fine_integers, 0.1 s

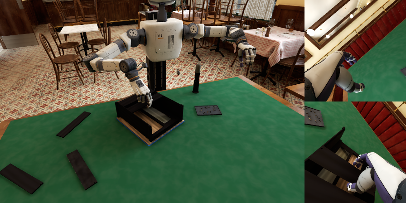R 539 -286 884, -6 -1 -100, 90 43 -6, 58, tips 15 10 124, 24 83 126, 7 83 126, -10 40 66, -21 39 60. L 558 340 1022, 48 -13 -87, -84 22 -50, 70, tips 15 -5 124, 24 -89 125, 6 -89 125, -10 -40 66, -21 -39 60. Base. Camera 1359 -470 1441, -80 23 -55, 30 95 -4
53901,-28562,88409,-16587,-26137,701,5791,1509,1026,12443,2357,8296,12551,664,8338,12570,-960,3976,6608,-2111,3879,5961,55823,34002,102186,-16835,21900,-5823,6962,1497,-454,12411,2364,-8912,12537,623,-8919,12501,-977,-4040,6611,-2095,-3885,5970,0,0,0

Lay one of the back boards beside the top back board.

53715,-28049,88716,-16467,-25793,1640,5796,1500,1053,12443,2355,8332,12552,660,8369,12573,-962,3978,6540,-2066,3859,5917,55820,33999,102193,-16831,21901,-5835,6931,1504,-417,12415,2358,-8974,12509,617,-8961,12500,-977,-4040,6621,-2062,-3892,5905,0,17,0
